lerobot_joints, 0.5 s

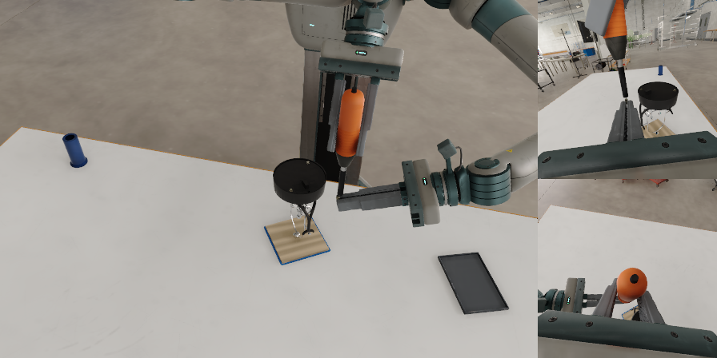R joints 106 6 -90 99 -109 91 -87, 651 92 1129, 58 0 -82, 0 -100 0, 36. L joints 61 52 -73 99 -41 36 -74, 637 101 982, 17 -95 -28, -98 -18 0, 2. Torso joints 704. Base. Camera 1274 125 1626, -71 -19 -68, -26 97 -1
{"right_j1.pos": 106.4, "right_j2.pos": 5.5, "right_j3.pos": -90.2, "right_j4.pos": 98.7, "right_j5.pos": -109.2, "right_j6.pos": 90.8, "right_j7.pos": -86.8, "right_grip.pos": 28, "left_j1.pos": 61.2, "left_j2.pos": 51.9, "left_j3.pos": -73.0, "left_j4.pos": 98.7, "left_j5.pos": -40.7, "left_j6.pos": 36.4, "left_j7.pos": -73.7, "left_grip.pos": 2, "t1.pos": 704.0, "forward.pos": 0.0, "left.pos": 0.0, "turn_left.pos": 0.0}

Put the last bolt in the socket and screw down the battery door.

{"right_j1.pos": 106.5, "right_j2.pos": 5.5, "right_j3.pos": -90.2, "right_j4.pos": 98.7, "right_j5.pos": -109.1, "right_j6.pos": 90.8, "right_j7.pos": -86.8, "right_grip.pos": 21, "left_j1.pos": 59.4, "left_j2.pos": 52.2, "left_j3.pos": -70.5, "left_j4.pos": 98.7, "left_j5.pos": -38.5, "left_j6.pos": 37.0, "left_j7.pos": -75.7, "left_grip.pos": 4, "t1.pos": 704.1, "forward.pos": 0.0, "left.pos": 0.0, "turn_left.pos": 0.0}
